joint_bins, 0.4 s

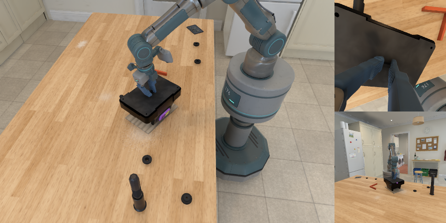R joints -1 39 83 -5 67 -115, 616 -11 147, -17 -9 -98, -86 -47 19, 17. Torso joints 106. Base. Camera 847 727 858, -26 -62 -74, -92 38 0

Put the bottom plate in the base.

128 128 130 127 124 129 26 128 128 128 128
